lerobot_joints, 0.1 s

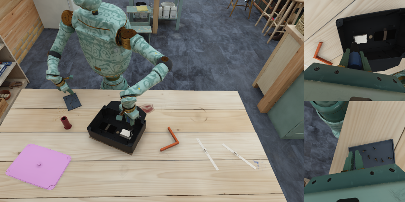R joints 39 23 -50 101 107 -134 -46, 368 -96 41, -29 16 -95, 48 88 0, 7. L joints 91 77 -89 94 118 -100 33, 453 482 188, 1 0 -100, -26 -97 -1, 27. Torso joints 320. Base. Camera 946 849 1083, -59 -28 -76, -48 88 4
{"right_j1.pos": 38.5, "right_j2.pos": 22.6, "right_j3.pos": -49.6, "right_j4.pos": 100.8, "right_j5.pos": 107.5, "right_j6.pos": -133.5, "right_j7.pos": -45.6, "right_grip.pos": 7, "left_j1.pos": 90.6, "left_j2.pos": 76.6, "left_j3.pos": -89.2, "left_j4.pos": 94.0, "left_j5.pos": 118.2, "left_j6.pos": -100.5, "left_j7.pos": 33.5, "left_grip.pos": 25, "t1.pos": 320.3, "forward.pos": 0.0, "left.pos": 0.0, "turn_left.pos": 0.0}

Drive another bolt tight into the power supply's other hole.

{"right_j1.pos": 38.6, "right_j2.pos": 22.5, "right_j3.pos": -49.6, "right_j4.pos": 100.7, "right_j5.pos": 107.5, "right_j6.pos": -133.6, "right_j7.pos": -45.5, "right_grip.pos": 8, "left_j1.pos": 90.1, "left_j2.pos": 76.2, "left_j3.pos": -89.4, "left_j4.pos": 93.2, "left_j5.pos": 118.3, "left_j6.pos": -100.3, "left_j7.pos": 33.0, "left_grip.pos": 0, "t1.pos": 320.1, "forward.pos": 0.0, "left.pos": 0.0, "turn_left.pos": 0.0}
